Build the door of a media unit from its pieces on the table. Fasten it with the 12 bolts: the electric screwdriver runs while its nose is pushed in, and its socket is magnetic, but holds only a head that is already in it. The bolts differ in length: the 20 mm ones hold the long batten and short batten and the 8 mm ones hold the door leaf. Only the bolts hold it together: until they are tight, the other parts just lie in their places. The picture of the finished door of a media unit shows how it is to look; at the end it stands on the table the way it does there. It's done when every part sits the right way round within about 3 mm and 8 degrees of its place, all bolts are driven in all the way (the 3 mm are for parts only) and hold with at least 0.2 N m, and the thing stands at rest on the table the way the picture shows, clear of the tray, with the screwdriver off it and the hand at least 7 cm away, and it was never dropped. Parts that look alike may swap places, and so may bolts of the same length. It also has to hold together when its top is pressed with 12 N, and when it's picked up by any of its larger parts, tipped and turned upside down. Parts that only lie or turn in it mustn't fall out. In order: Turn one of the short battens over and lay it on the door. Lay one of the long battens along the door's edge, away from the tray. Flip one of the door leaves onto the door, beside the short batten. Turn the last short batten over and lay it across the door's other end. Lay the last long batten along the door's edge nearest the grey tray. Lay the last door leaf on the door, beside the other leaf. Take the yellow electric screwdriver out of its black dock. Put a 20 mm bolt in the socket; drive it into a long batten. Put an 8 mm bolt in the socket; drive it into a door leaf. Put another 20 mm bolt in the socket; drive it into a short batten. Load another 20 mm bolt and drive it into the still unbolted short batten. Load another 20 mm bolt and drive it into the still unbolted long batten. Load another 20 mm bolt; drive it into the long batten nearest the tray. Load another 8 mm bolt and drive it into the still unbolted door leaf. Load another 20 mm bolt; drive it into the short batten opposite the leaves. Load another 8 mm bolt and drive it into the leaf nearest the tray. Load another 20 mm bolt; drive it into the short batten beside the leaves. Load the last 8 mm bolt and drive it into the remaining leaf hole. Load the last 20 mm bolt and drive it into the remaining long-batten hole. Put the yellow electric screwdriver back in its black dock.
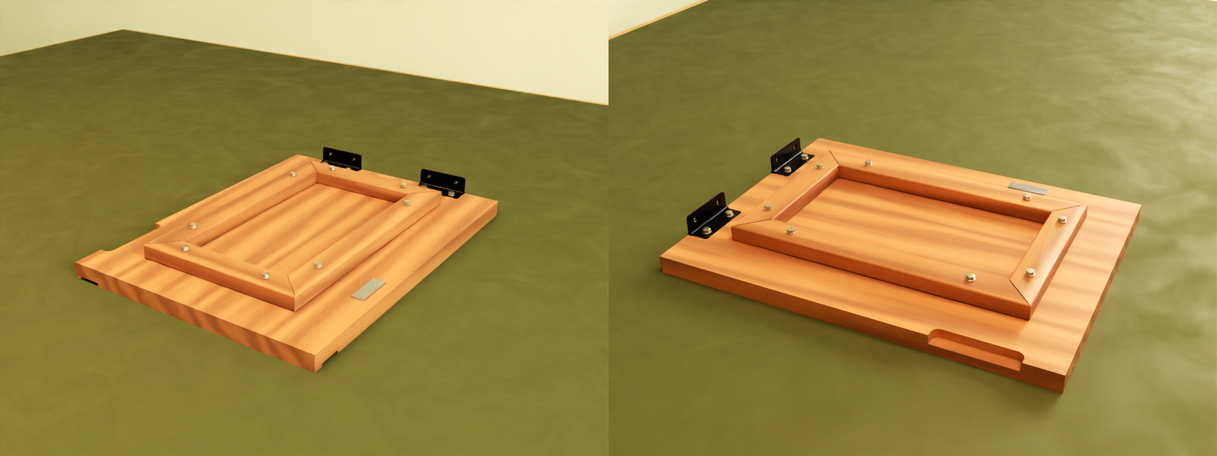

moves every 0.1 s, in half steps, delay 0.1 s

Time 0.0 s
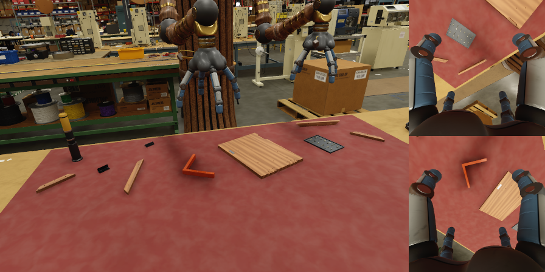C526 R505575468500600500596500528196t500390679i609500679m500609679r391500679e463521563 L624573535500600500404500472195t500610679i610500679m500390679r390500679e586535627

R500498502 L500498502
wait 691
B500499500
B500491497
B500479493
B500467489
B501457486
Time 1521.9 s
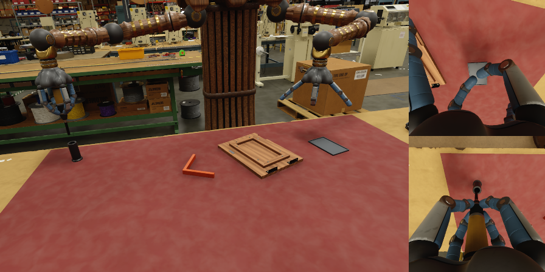C526 R347590504499600496582499442025t500478678i522500678m501522677r479501678e384523605 L628609533500600500544500590005t500512663i646500657m500488663r354500657e707525600

Rt496528481
Rt496528481
Rt496528481
Rt496528481
Rt496528481
Rt496528481
Rt496528481
Rt496528481
Rt496528481
Rt496528481
Rt496528481
Rt496528481
R502500502t496528481
R502508500502500498500t496528481
R504518498t496528481
R503526496504500500500t496528481
R504536498504500500500t496528481
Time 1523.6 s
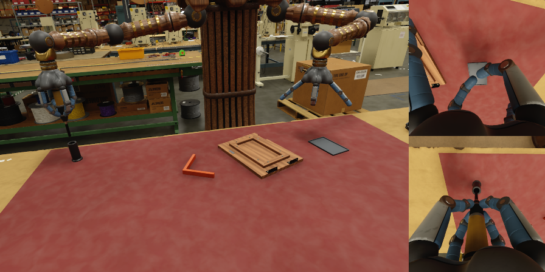C526 R347593503500600497582498442025t500478678i522500678m501522677r479501678e384524603 L628609533500600500544500590005t500512663i646500657m500488663r354500657e707525600

R504540498t496528481
R502542500502500500500t496528481e511516478
R500540500t496528481r540493470
R502542502t496528481
R502542502t496528481
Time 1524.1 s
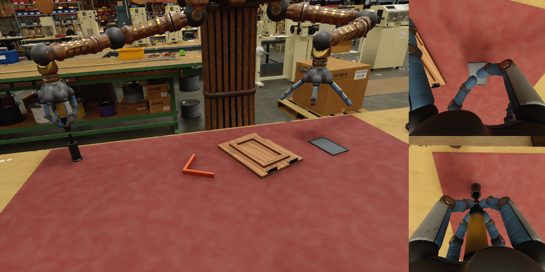C526 R347605502501600500582499442025t500478678i522500678m501522677r479501678e387529598 L628608533500600500544500590005t500512663i646500657m500488663r354500657e707524600

R502536502t496528481
R502532502t496528481m498470481
R502526502t496528481i476498486
R502520502t496528481e505506487
R500514504t496528481
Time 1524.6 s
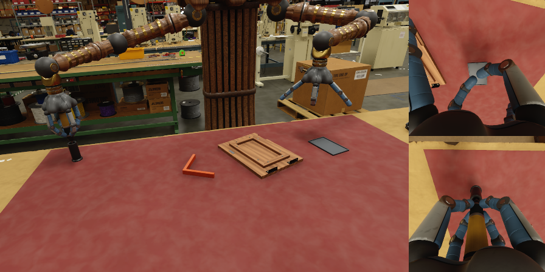C526 R347616502501600500582499442025t500478678i522500678m501522677r479501678e389535597 L628609533500600500544500590005t500512663i646500657m500488663r354500657e707525601

R500510504t496528481
R500504504t496528481
R500500502t496528481
Rt496528481
Rt496528481
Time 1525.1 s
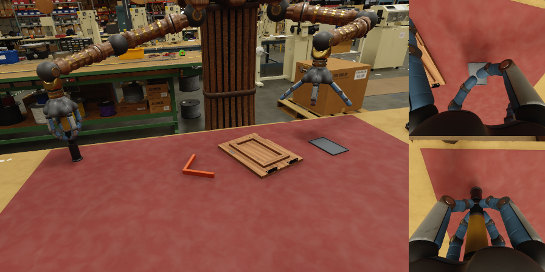C526 R347620502501600500582499442025t500478678i522499678m501522677r479501678e389536597 L628609533500600500544500590005t500512663i646500657m500488663r354500657e707525600

R502494504t496528481
Rt496528481
Rt496528481
Rt496528481
R502498502t498516491i486499493m499483491r524496486
Rt500502499i499500499m500498499r503500499
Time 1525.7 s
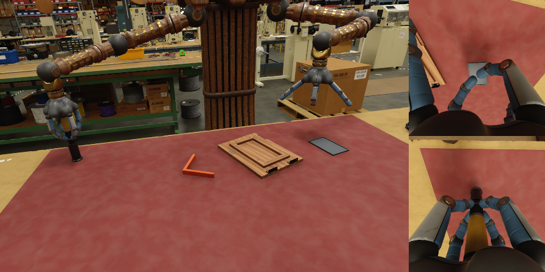C526 R347620502501600500582499442025t500477678i522499678m501522677r479501678e389536597 L628609533500600500544500590005t500512663i646500657m500488663r354500657e707525600

Rt500499500i501500500m500501500r499500500
R502494504t500499500i501500500m500501500r499500500
Rt500499499i501500499m500501499r499499499
Rt500498499i502500499m500502499r499499499
Rt500492500i509500500m500508500r491499500
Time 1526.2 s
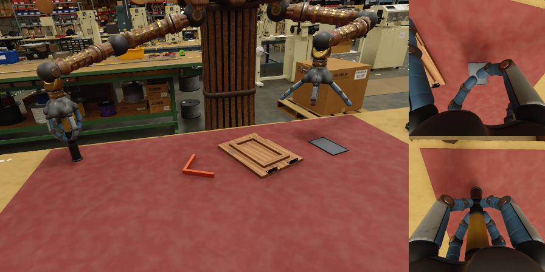C526 R347620502501600500582499442031t500475678i524499678m501525678r476502678e389536597 L628609533500600500544500590005t500512663i646500657m500488663r354500657e707525600

Rt500485501i515500501m499514501r483499500
Rt500483501i518500501m499518501r480499500
Rr487499501
hold
hold
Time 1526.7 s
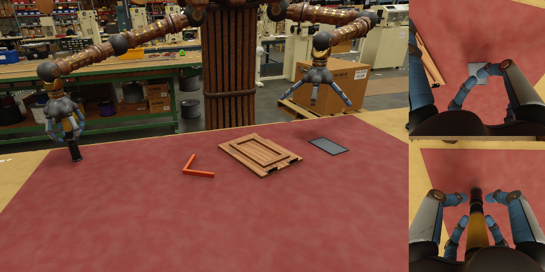C526 R347620502501600500582499442068t500456679i543499679m500543679r456500679e389536597 L628609533500600500544500590005t500512663i646500657m500488663r354500657e707525600

hold
Ri501501500
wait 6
Rt500498500i502500500m500502500r498500500
R500492502t500493500i507500500m500507500r493500500
R500486502t500490500i510500500m500510500r490500500
R502474504
R502464504
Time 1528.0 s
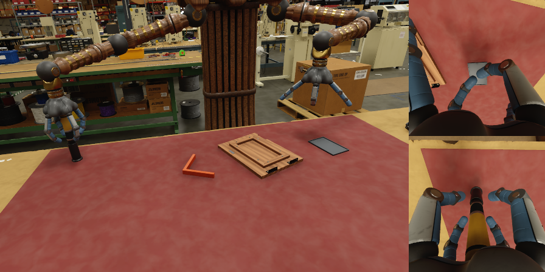C526 R347618502501600500582499442085t500447679i552500679m500552679r448500679e389535597 L628609533500600500544500590005t500512663i646500657m500488663r354500657e707525600

R500448504t500499500
R502434502
R502422502e492458497
R502412504
R500406504
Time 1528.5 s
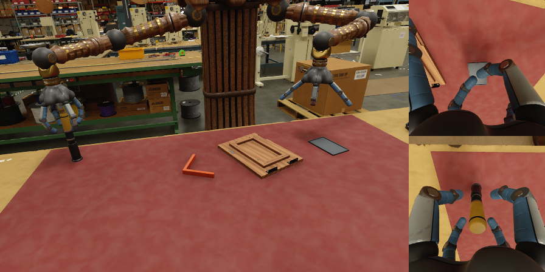C526 R347602502500600500582500442090t500445679i555500679m500555679r445500679e386526600 L628608533500600500544500590005t500512663i646500657m500488663r354500657e707525600

R500408504
R498416502e497454488
R500428500
R502446500
R504464502
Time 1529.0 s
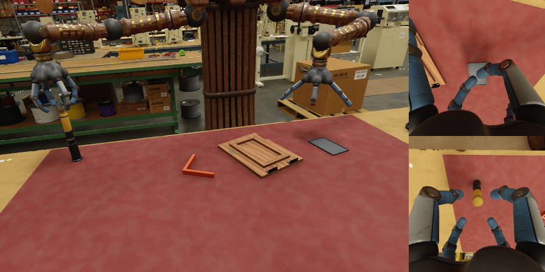C526 R346580502500600500582499442090t500445679i555500679m500555679r445500679e385516599 L628609533500600500544500590005t500512663i646500657m500488663r354500657e707525600

R504482503
R502492502
hold
hold
hold
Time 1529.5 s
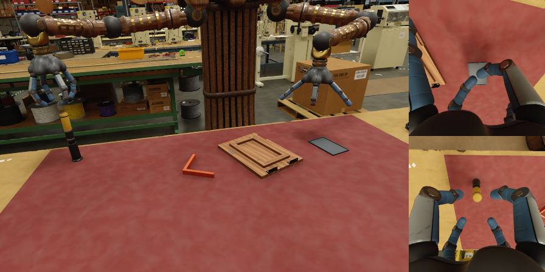C526 R347577502501600500582499442090t500445679i555500679m500555679r445500679e385515599 L628609533500600500544500590005t500512663i646500657m500488663r354500657e707525600

R502496504
hold
hold
hold
hold
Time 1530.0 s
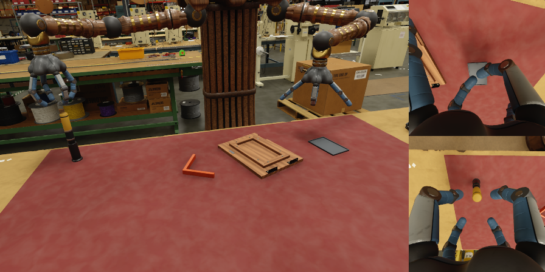C526 R347577502501600500582499442090t500445679i555500679m500555679r445500679e385515599 L628609533500600500544500590005t500512663i646500657m500488663r354500657e707525600

hold
hold
hold
hold
hold
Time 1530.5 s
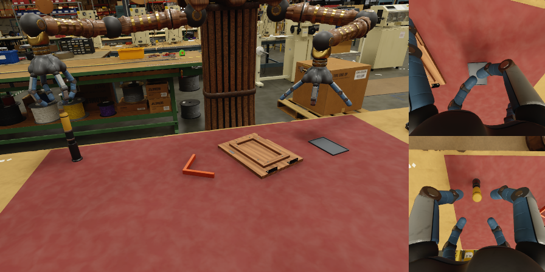C526 R347577502501600500582499442090t500445679i555500679m500555679r445500679e385515599 L628609533500600500544500590005t500512663i646500657m500488663r354500657e707525600

done
